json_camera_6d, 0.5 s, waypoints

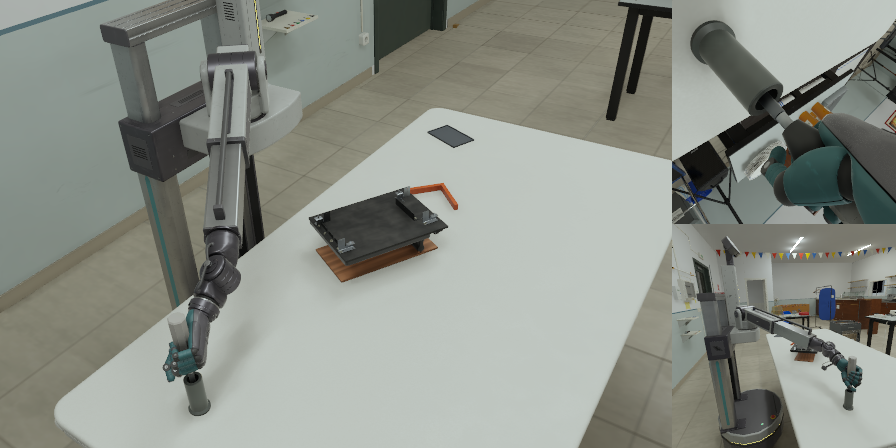R -351 292 1282, -83 47 -29, 55 74 -39, 0, tips 36 65 102, 19 31 74, 6 29 74, -8 26 68, -21 27 68. Base. Camera 1103, -4 -82 -57
{"arm": {"position": [-0.351, 0.292, 1.282], "rotation": [-0.033, 0.484, 0.875, 0.550, 0.740, -0.388], "gripper": 0.000, "thumb": [0.036, 0.065, 0.102], "index": [0.019, 0.031, 0.074], "middle": [0.006, 0.029, 0.074], "ring": [-0.008, 0.026, 0.068], "little": [-0.021, 0.027, 0.068]}, "base": [0.000, 0.000, 0.000]}

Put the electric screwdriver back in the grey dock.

{"arm": {"position": [-0.350, 0.306, 1.291], "rotation": [-0.027, 0.479, 0.877, 0.555, 0.737, -0.386], "gripper": 0.000, "thumb": [0.034, 0.069, 0.100], "index": [0.020, 0.030, 0.067], "middle": [0.005, 0.029, 0.072], "ring": [-0.008, 0.028, 0.055], "little": [-0.018, 0.028, 0.055]}, "base": [0.000, 0.000, 0.000]}
